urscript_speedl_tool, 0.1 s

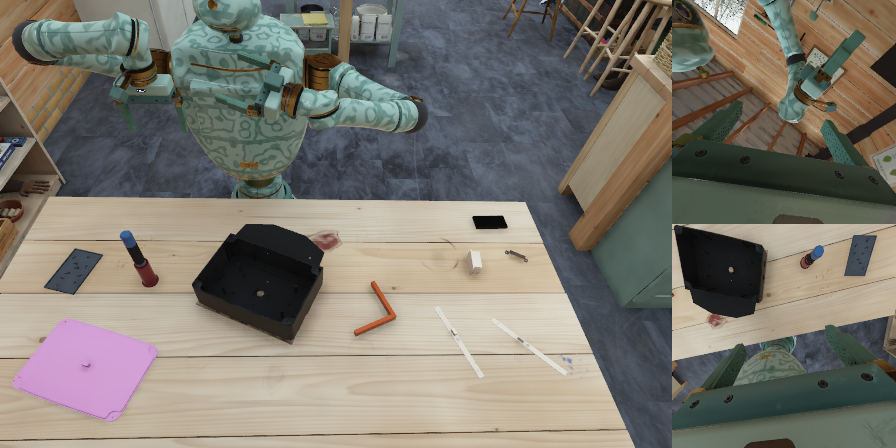R -391 603 806, 0 100 -1, -100 0 -3, 110. L -203 481 824, -95 -19 24, -29 32 -90, 110. Base. Camera 1083, 3 76 65, 100 -4 0

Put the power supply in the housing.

speedl(in_tool([0.000, 0.000, 0.000, 0.00, 0.00, 0.00]), a=5) # right
rq_move(0) # right
speedl(in_tool([-0.225, 0.163, -0.118, -0.40, -1.44, -2.13]), a=5) # left
rq_move(0) # left
set_base([0.000, 0.000, 0.00])
